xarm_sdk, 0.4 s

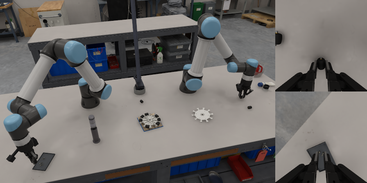R 607 -718 76, 0 0 -100, -71 -71 -1, 13. L 295 770 37, 1 -1 -100, -92 -39 0, 20. Camera 1388 -263 958, -82 14 -56, 20 98 -4
right.set_servo_cartesian([607.2, -717.6, 75.7, -179.7, 0.0, -45.2])
right.set_gripper_position(133)
left.set_servo_cartesian([295.0, 770.2, 37.0, -179.7, -0.4, -67.3])
left.set_gripper_position(200)

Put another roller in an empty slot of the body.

right.set_servo_cartesian([607.4, -717.2, 75.6, -179.7, 0.0, -45.2])
left.set_servo_cartesian([305.4, 718.2, 68.8, -181.3, 0.4, -68.0])
left.set_gripper_position(3)
